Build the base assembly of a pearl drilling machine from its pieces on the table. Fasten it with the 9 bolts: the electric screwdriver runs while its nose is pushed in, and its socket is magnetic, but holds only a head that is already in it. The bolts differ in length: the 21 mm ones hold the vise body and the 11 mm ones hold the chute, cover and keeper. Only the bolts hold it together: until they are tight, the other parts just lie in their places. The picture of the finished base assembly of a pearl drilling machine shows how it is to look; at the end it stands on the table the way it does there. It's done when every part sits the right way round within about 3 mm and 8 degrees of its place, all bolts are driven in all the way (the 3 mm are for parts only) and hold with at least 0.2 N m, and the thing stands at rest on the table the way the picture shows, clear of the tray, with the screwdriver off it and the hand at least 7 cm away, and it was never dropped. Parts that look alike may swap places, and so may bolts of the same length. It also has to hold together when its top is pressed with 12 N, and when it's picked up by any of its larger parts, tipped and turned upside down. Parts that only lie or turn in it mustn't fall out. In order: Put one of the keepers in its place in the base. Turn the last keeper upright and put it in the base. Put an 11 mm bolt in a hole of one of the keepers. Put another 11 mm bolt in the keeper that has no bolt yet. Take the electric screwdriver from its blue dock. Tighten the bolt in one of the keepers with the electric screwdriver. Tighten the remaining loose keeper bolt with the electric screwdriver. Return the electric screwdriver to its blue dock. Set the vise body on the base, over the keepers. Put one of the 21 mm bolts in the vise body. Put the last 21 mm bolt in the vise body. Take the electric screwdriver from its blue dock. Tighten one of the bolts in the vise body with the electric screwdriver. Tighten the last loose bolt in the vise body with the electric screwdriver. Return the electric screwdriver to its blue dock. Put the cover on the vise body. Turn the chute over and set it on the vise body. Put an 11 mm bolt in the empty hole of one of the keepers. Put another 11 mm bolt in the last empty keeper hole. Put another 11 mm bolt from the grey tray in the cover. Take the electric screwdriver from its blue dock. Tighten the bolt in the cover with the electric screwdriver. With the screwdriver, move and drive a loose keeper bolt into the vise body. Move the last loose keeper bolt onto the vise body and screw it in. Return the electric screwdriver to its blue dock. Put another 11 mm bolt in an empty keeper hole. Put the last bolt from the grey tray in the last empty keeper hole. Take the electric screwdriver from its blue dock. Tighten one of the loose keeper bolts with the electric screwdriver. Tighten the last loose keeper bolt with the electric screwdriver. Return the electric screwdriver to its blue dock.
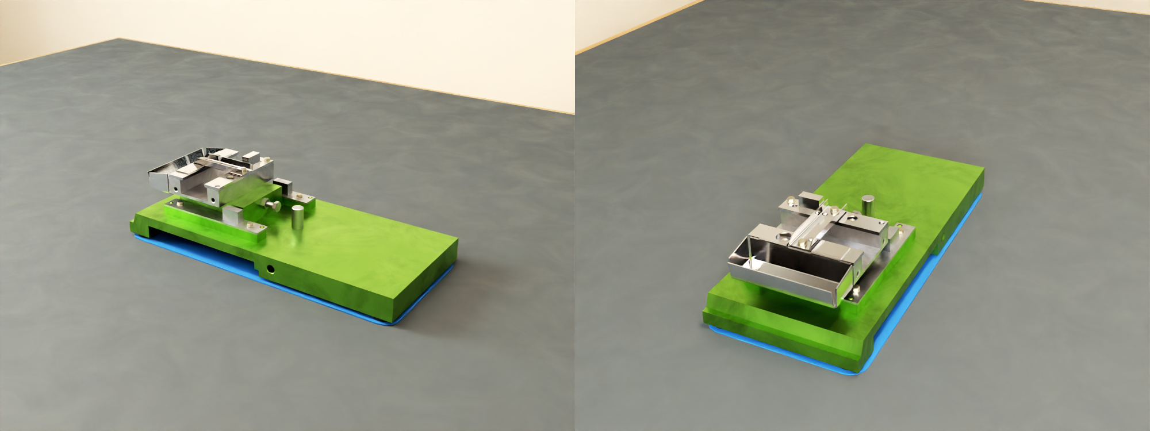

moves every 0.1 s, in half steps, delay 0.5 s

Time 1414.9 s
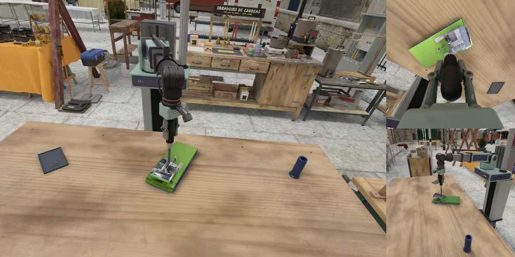C535 R486614403498600498427497432032e481560428

hold
R500508500
hold
R500508498
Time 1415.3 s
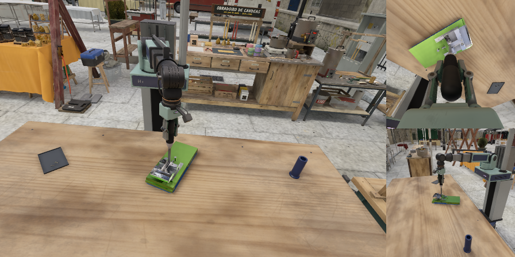C535 R487614403498600498427497432032e481560428

hold
R500510498
hold
hold
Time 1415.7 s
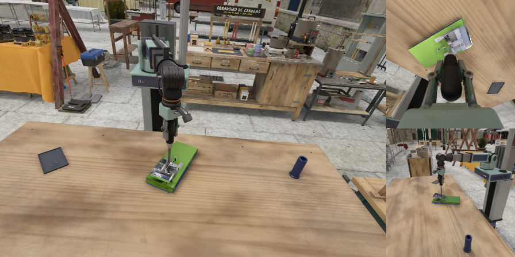C535 R486614403498600498427497432032e481560428

hold
hold
hold
hold
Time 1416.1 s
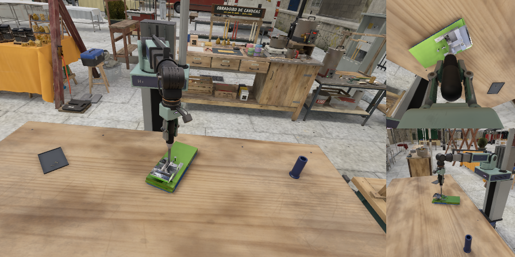C535 R487614403498600498427497432032e481560428

hold
R500508500
hold
hold
